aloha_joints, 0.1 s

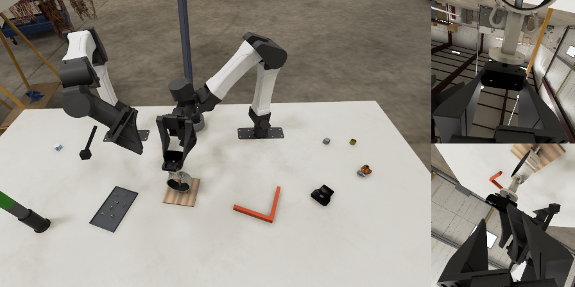R joints 19 -16 106 55 46 -94, 339 -111 232, 15 79 -59, -74 -31 -60, 59. L joints 70 -2 133 -32 150 7, 331 -16 188, 98 -16 -7, 16 99 1, 58. Camera 752 130 717, -66 -3 -75, -1 100 -3
[1.219, -0.039, 2.314, -0.556, 2.623, 0.118, 0.78, 0.335, -0.271, 1.849, 0.965, 0.804, -1.638, 0.78]

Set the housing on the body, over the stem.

[1.211, -0.040, 2.279, -0.433, 2.607, 0.175, 0.72, 0.335, -0.271, 1.849, 0.965, 0.804, -1.638, 0.78]
